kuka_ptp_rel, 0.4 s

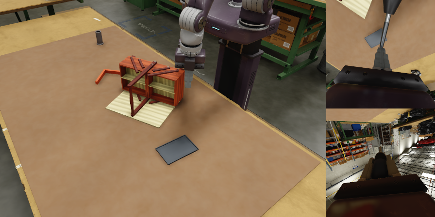R joints -48 24 64 92 0 -83 0, 383 164 301, 67 73 -14, -74 67 0, 34. L joints 11 43 -6 106 0 37 36, 476 268 294, 0 0 -100, -73 68 0, 0. Torso joints 827. Base. Camera 987 816 802, -45 -62 -64, -81 59 0

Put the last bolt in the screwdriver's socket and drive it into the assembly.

R: PTP_REL {A1 -0.02, A2 -0.21, A3 0.05, A4 0.31, A5 0.04, A6 0.09, A7 0.04}
R: GRIP(0.0)
L: PTP_REL {A1 -0.13, A2 -0.22, A3 0.01, A4 0.20, A5 -0.12, A6 -0.18, A7 0.23}
